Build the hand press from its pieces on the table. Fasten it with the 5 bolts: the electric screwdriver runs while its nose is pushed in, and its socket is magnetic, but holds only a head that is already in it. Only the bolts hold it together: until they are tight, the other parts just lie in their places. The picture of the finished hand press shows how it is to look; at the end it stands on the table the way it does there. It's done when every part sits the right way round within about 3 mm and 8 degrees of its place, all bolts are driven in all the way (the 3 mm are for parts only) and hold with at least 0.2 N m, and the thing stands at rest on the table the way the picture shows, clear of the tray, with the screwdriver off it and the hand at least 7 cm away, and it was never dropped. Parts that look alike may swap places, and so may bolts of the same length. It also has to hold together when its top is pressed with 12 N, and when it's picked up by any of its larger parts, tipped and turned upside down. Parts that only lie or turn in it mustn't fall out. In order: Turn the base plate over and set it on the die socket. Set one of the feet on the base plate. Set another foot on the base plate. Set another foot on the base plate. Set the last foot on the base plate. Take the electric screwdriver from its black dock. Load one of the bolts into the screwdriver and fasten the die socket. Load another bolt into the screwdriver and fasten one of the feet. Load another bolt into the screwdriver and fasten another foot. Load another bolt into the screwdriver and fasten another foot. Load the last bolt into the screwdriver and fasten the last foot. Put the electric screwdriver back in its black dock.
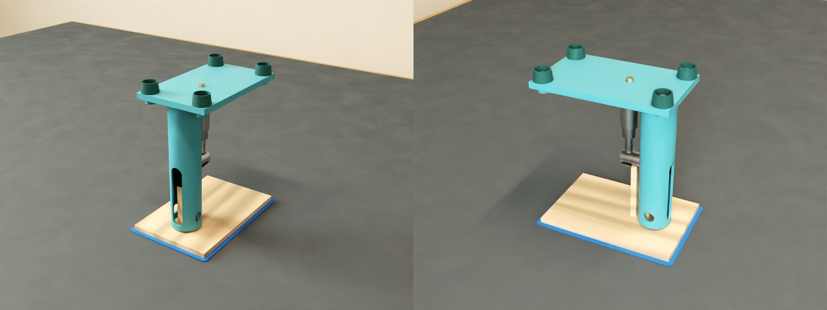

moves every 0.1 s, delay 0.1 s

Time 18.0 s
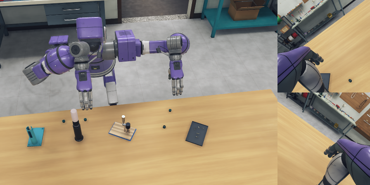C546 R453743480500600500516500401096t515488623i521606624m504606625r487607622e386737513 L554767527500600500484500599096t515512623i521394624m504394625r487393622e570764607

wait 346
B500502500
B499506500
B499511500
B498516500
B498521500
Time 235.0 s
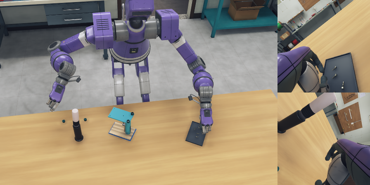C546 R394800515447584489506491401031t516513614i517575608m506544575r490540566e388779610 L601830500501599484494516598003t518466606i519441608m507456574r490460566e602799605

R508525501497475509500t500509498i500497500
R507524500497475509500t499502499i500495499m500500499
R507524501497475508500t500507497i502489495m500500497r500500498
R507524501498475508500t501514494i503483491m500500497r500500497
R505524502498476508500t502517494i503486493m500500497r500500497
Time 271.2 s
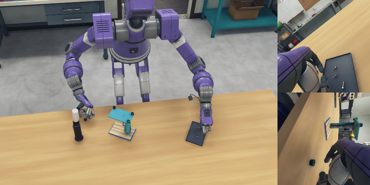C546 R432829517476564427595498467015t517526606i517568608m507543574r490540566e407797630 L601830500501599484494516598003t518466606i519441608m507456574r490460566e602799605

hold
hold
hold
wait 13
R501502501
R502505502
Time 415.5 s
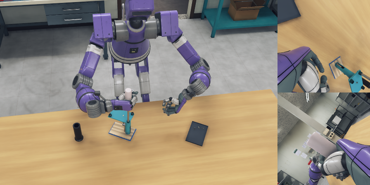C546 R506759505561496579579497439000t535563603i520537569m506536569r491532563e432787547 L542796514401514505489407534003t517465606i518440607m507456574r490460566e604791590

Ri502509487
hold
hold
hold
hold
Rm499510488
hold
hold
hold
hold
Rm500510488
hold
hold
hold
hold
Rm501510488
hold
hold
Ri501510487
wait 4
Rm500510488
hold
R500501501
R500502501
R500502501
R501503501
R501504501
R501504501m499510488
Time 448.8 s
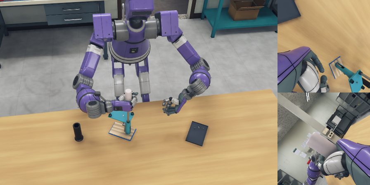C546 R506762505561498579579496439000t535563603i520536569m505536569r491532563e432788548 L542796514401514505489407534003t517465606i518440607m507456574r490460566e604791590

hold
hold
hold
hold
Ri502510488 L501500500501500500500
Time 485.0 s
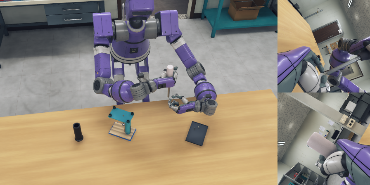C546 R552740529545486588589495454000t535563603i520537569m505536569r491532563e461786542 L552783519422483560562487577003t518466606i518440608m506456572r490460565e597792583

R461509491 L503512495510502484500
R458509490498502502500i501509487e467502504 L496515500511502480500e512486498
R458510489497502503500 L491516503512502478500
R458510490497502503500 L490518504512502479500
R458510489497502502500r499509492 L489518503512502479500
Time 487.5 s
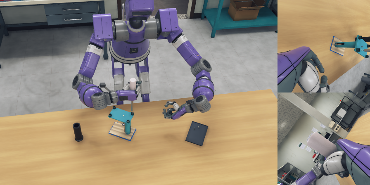C546 R510755519553496585585498447000t535563603i520537569m506536569r491532563e431790550 L546802519425514565529419551003t518466607i518440608m506456574r490460566e601780575

Rm500510488
Rr499509492
hold
hold
hold
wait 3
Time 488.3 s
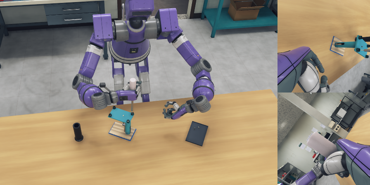C546 R510755519553496585585498447000t535563603i520537569m506536569r491532563e431790550 L546802519425514565529419551003t518466607i518440608m506456574r490460566e601780575

hold
hold
hold
hold
hold
Ri502509487
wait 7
Rm499510488
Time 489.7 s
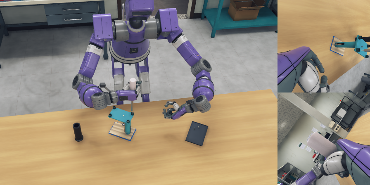C546 R510755519553496585585498447000t535563603i520537569m506536569r491532563e431790550 L546802519425514565529419551003t518466607i518440608m506456574r490460566e601780575

hold
hold
hold
hold
Rm500510488
hold
hold
Rm501510488
hold
Ri501509487
hold
hold
Rr500509492
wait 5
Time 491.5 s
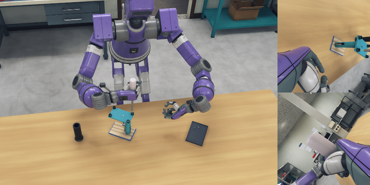C546 R510755519553496585585498447000t535563603i520537569m506536569r491532563e431790550 L546802519425514565529419551003t518466607i518440608m506456574r490460566e601780575

hold
hold
Rm500510489
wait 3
Rr499509492
hold
hold
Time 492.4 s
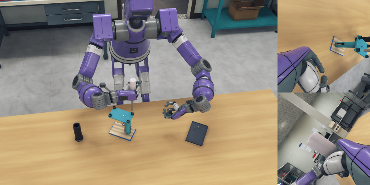C546 R510755519553496585585498447000t535563603i520537569m506536569r491532563e431790550 L546802519425514565529419551003t518466607i518440608m506456574r490460566e601780575

hold
hold
hold
Rm499510488
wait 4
Rm500509488
hold
Rm501510488
hold
hold
hold
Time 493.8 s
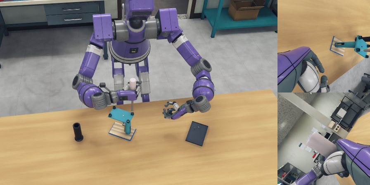C546 R510755519553496585585498447000t535563603i520537569m506536569r491532563e431790550 L546802519425514565529419551003t518466607i518440608m506456574r490460566e601780575

Rr499509492
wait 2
R500500500
R500502500
R501504500i502509487
R501505500
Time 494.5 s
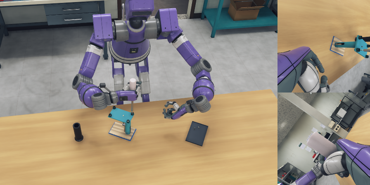C546 R510756518553496585585498447000t535563603i520537569m506536569r491532563e431790550 L546802519425514565529419551003t518466607i518440608m506456574r490460566e601780575

R501505500
hold
R500501500
hold
hold
hold
hold
hold
hold
hold
hold
Rm500510488
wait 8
Ri501509486
hold
hold
hold
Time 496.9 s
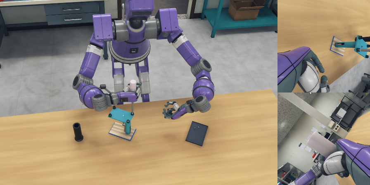C546 R510757518553496585585498447000t535563603i520537569m505536569r491532563e431791551 L546802519425514565529419551003t518466607i518440608m506456574r490460566e601780575

R500500500m499510488
R499501500
R499503501
hold
R500503500i501510487
R500500500m500510488
R500499499
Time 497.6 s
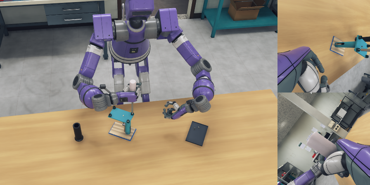C546 R510758519553497585585497447000t535563603i520537569m505536569r491532563e431791551 L546802520425514565529419551003t518466607i518440608m506456574r490460566e601780575

hold
Rm501510488
Rr500509491
Ri502509487
hold
hold
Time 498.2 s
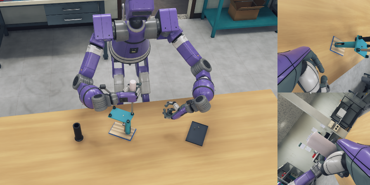C546 R510758518553496585585498447000t535563603i520537569m506536569r491532563e431791551 L546802519425514565529419551003t518466607i518440608m506456574r490460566e601780575

hold
hold
hold
Rr499509492
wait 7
Ri501510487
hold
Rm500510488
Rr499509492
hold
hold
Ri502510488
R500499501
R500498501
R500498500
hold
R501499500
hold
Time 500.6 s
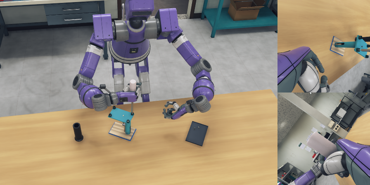C546 R510757518553496585585498447000t535563603i520537569m506536569r491532563e431791551 L546802519425514565529419551003t518466607i518440608m506456574r490460566e601780575

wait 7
Ri501509487
hold
Rm499509488
hold
hold
hold
Rm500510488
hold
hold
Ri502509487m501510488
hold
hold
hold
hold
hold
R500500500
R500502500
R500502500
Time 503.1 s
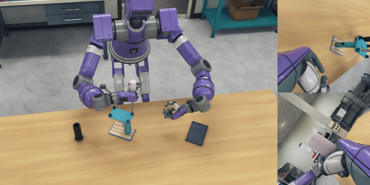C546 R510757518553496585585498447000t535563603i520537569m506536569r491532563e431791551 L546802519425514565529419551003t518466607i518440608m506456574r490460566e601780575

R500501500
R500501500
R500502500
R500502500
R500501500
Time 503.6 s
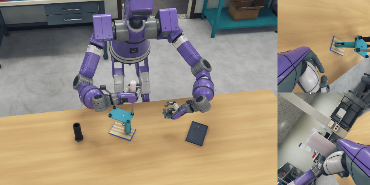C546 R510759518553496585585498447000t535563603i520537569m506536569r491532563e432791551 L546802519425514565529419551003t518466607i518440608m506456574r490460566e601780575

hold
R500500500
Rm500510488
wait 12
Ri501509487
hold
hold
hold
R500500501
R500501501
R500502501
R500502501
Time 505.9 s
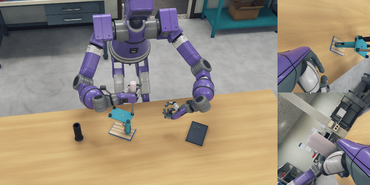C546 R510759518553496585585498447000t535563603i520537569m505536569r491532563e432792551 L546802519425514565529419551003t518466607i518440608m506456574r490460566e601780575

hold
R500503500r500509491
hold
hold
Rm499510488
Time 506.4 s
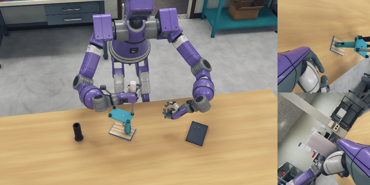C546 R510760519553497585585497447000t535563603i520537569m506536569r491532563e431792551 L546802520425514565529419551003t518466607i518440608m506456574r490460566e601780575

hold
hold
hold
hold
Rm500510488r499509492
hold
hold
hold
hold
hold
Rm501510488
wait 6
R500502500
R500503500m500510488
hold
R500504500
hold
hold
R500503500r499509492
Ri502509487
R500503500m499510488
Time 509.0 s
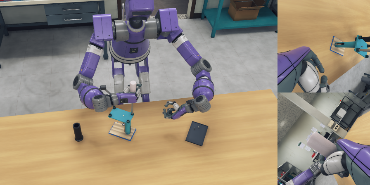C546 R510760519553498585585497447000t535563603i520537569m506536569r491532563e431792552 L546802520425514565529419551003t518466607i518440608m506456574r490460566e601780575

hold
R501503499
hold
R501503499
R501504499
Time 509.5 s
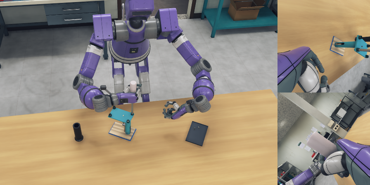C546 R510760519553498585585497447000t535563603i520537569m505536569r491532563e431792552 L546802520425514565529419551003t518466607i518440608m506456574r490460566e601780575

R500504499
R499503499m500510489
hold
R499503499
hold
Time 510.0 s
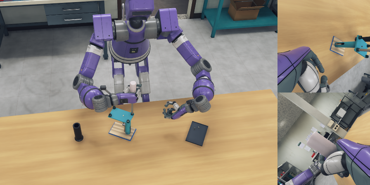C546 R510761519553498585585497447000t535563603i520537569m505536569r491532563e431792552 L546802520425514565529419551003t518466607i518440608m506456574r490460566e601780575

Ri501509487r498509491
hold
R501503499
Rm501510488
R501503500
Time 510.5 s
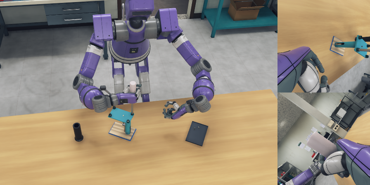C546 R510761519553497585585497447000t535563603i520537569m505536569r490532563e431792552 L546802520425514565529419551003t518466607i518440608m506456574r490460566e601780575

Rr499509492
hold
R500503499r500509492
hold
R500503500
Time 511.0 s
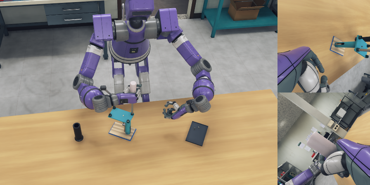C546 R510761519553498585585497447000t535563603i520537569m506536569r491532563e431792552 L546802520425514565529419551003t518466607i518440608m506456574r490460566e601780575

hold
R500503500m500510488
hold
hold
hold
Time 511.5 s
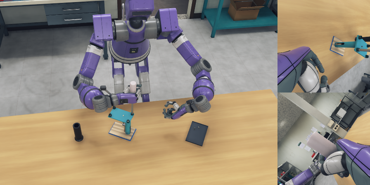C546 R510761519553498585585497447000t535563603i520537569m506536569r491532563e431792552 L546802520425514565529419551003t518466607i518440608m506456574r490460566e601780575

R500503499m499510488
hold
hold
R500504500
hold
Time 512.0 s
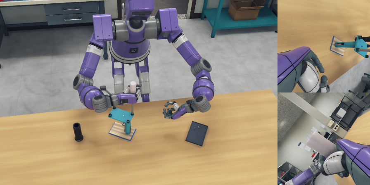C546 R510761519553497585585497447000t535563603i520537569m505536569r491532563e431792552 L546802520425514565529419551003t518466607i518440608m506456574r490460566e601780575

R500503499
R500503499
hold
Rm500509488
R501503500
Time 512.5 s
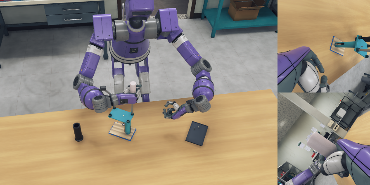C546 R510761519553498585585497447000t535563603i520537569m505536569r491532563e431792552 L546802520425514565529419551003t518466607i518440608m506456574r490460566e601780575

R501504500
Rr499509492
hold
Rm501510488
hold
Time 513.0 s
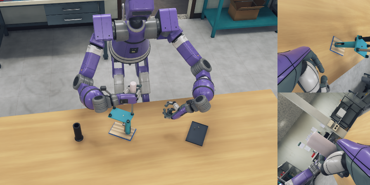C546 R510762519553498585585497447000t535563603i520537569m505536569r491532563e431792552 L546802520425514565529419551003t518466607i518440608m506456574r490460566e601780575

R499504499
hold
R500503500
Rm500510489
hold
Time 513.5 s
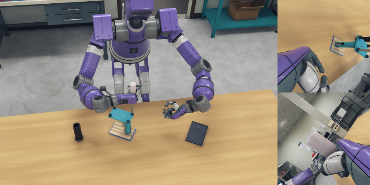C546 R510762519553498585585497447000t535563603i520536569m506536568r491532563e432792552 L546802520425514565529419551003t518466607i518440608m506456574r490460566e601780575

hold
hold
hold
hold
R500503499m499510489 L503501500501499498500
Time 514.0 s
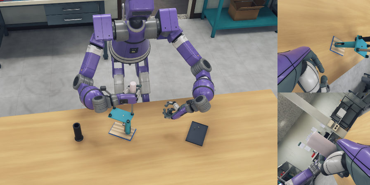C546 R510762519553498585585497447000t535563603i520536569m506536568r491532563e431792552 L546802520425514565529419551003t518466607i518440608m506456574r490460566e601780575

R500502499 L506502499503498494500
R500500499 L511504499505497489500
R500498499 L515506499507496485500
R499496499 L519506499509494481500
R499494499 L521507499509492479500
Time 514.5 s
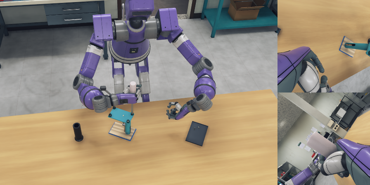C546 R510761519553497585585498447000t535563603i520536569m505536569r491532563e431792552 L551805519425522562511411545003t518466607i518440608m506456574r490460566e603777575

R499490499 L522507499508492478500
R500488501 L521508500507492479500
R501486501m501510488 L521509499506490479500
R501486500 L521509499505489479500
R500488500i502510488 L521508499503489478500
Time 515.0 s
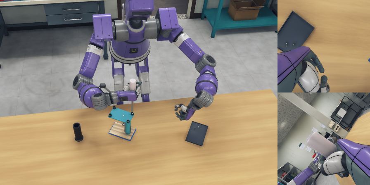C546 R510755519553496585585498447000t535563603i520537569m505536569r491532563e431791550 L563810518428543554468410530003t518466607i518440608m506456574r490460566e606771574

R500492500 L522508499502489478500
R500496500 L522507499501489478500
L522507499500489479500
L522507500499488480500
L522507500498487480500e505493503
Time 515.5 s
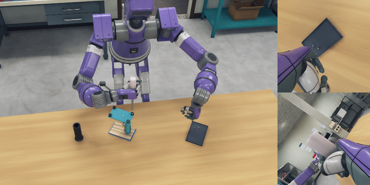C546 R510753518553496585585498447000t535563603i520537569m506536569r491532563e432789549 L575815517440569540431430516003t518466607i518440608m506456574r490460566e608767574

L522508500496487479500
L520509499495488479500
Rm500510488 L520509500494488480500
L522509501493488481500
L522510502491488481500
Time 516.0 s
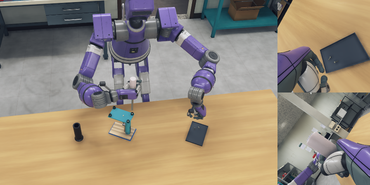C546 R510753518553496585585498447000t535563603i520537569m506536569r491532563e432789549 L588820516463590521408462501003t518466607i518440608m506456574r490460566e610765576

L520512502490488482500
Ri501510487 L517514501491489484500
L513516501492491486500
L506514501494494490500
L502510500496497495500
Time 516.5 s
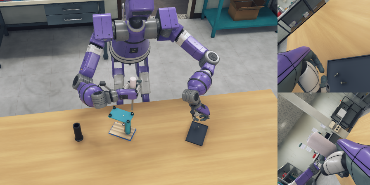C546 R510753518553496585585498447000t535563603i520537569m506536569r491532563e432789549 L598828516489599501402489487003t518466607i518440608m506456574r490460566e611768579

L500506500
L500502500500500499500
hold
L500500500500500500500
hold
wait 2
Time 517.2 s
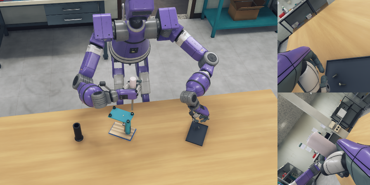C546 R510753518553496585585498447000t535563603i520537569m506536569r491532563e432789549 L598830516492600498401492485003t518466607i518440608m506456574r490460566e611770579

Rm499510488
Ri502509487
hold
hold
Rm500510488
hold
hold
hold
hold
Rm501510488
hold
hold
hold
hold
hold
Ri501509487
hold
hold
Rm500510488
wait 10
Rr500509491
hold
hold
hold
Rm499510488
Rr499509492
hold
hold
hold
Rm500510488
hold
hold
Rm501510488
hold
hold
hold
hold
Ri502509487
hold
hold
hold
hold
hold
Rm500510488
Rr499509492
hold
hold
hold
hold
hold
Ri501509487m499510488
hold
hold
hold
hold
hold
Rm501510488
hold
hold
hold
hold
hold
hold
hold
L500501499
L500503497
L500506494500501500500
L500509491500502500500
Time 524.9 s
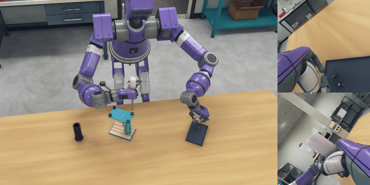C546 R510753518553496585585498447000t535563603i520537569m506536569r491532563e432789549 L598831515492600498401492485003t518466607i518440608m506456574r490460566e610770579

L500511491500502500500
L500511493500502500500e496501495
L500509496
L500506498
L500504500
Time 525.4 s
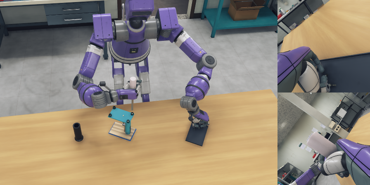C546 R510753518553496585585498447000t535563603i520537569m506536569r491532563e432789549 L598836511492600499401492488003t518466607i518440608m506456574r490460566e608771576

hold
Rm500510488
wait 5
Ri502509487 L500501500
L500502500
hold
L500501500
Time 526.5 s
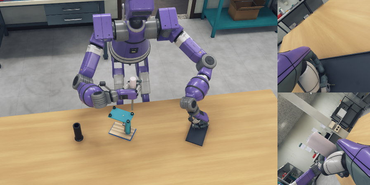C546 R510753518553496585585498447000t535563603i520537569m506536569r491532563e432789549 L598837511492600499401492488003t518466607i518440608m506456574r490460566e607772576

L500502500t500497498i500502499m500500499
Lt500495497i501505498m500500497r500500497
Lt500493497i501506498m500500497
Lm500500497r500500497
L500501501i500503499m500500497r500500497
Lt500499500i500501500m500500497
